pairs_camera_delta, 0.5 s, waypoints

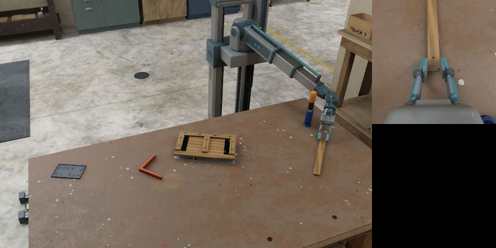R 749 77 1968, -29 94 -19, -92 -21 34, 28. Base. Camera 1209, -2 -83 -56

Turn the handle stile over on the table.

position x=-2 y=-37 z=-24 rotation rx=+0.1 ry=+0.4 rz=+0.0 grip=-8 | base forward=+0 left=+1 turn_left=+0.0
